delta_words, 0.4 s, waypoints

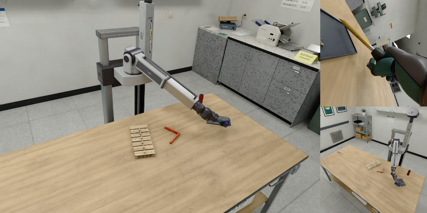R 588 1028 1310, 49 83 -28, 86 -39 33, 0, tips 34 65 102, 19 32 74, 5 29 74, -9 26 68, -20 28 67. Base. Camera 1815, 4 55 84, 100 -6 0

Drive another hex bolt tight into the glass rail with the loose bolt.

R left 44 up 52 near 20 tipnear 2 cw 2 tipleft 5t497502499i501499495m500500500r500500496l503501486 B500500500
